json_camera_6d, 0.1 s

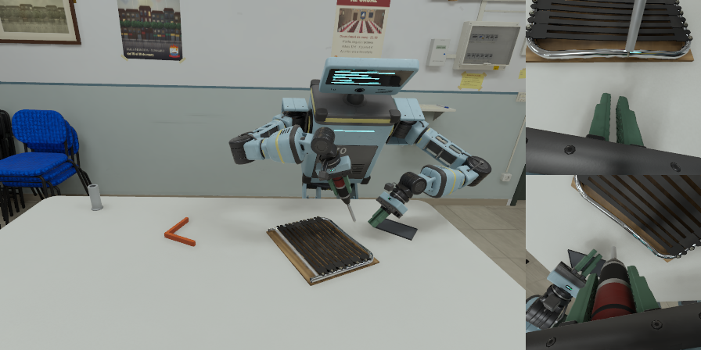R 280 54 1066, 42 78 46, -88 22 42, 37. L 420 182 1152, -68 73 11, -20 -32 93, 9. Base. Camera 654, 2 -92 -38
{"right": {"position": [0.280, 0.054, 1.066], "rotation": [-0.231, 0.581, -0.781, -0.878, 0.221, 0.424], "gripper": 0.037}, "left": {"position": [0.420, 0.182, 1.152], "rotation": [-0.709, -0.606, -0.361, -0.198, -0.320, 0.927], "gripper": 0.009}, "base": [0.000, 0.000, 0.000]}

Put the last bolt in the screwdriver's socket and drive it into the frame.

{"right": {"position": [0.238, 0.046, 1.071], "rotation": [-0.118, 0.520, -0.846, -0.935, 0.228, 0.271], "gripper": 0.027}, "left": {"position": [0.459, 0.175, 1.149], "rotation": [-0.791, -0.593, -0.152, -0.031, -0.209, 0.977], "gripper": 0.010}, "base": [0.000, 0.000, 0.000]}
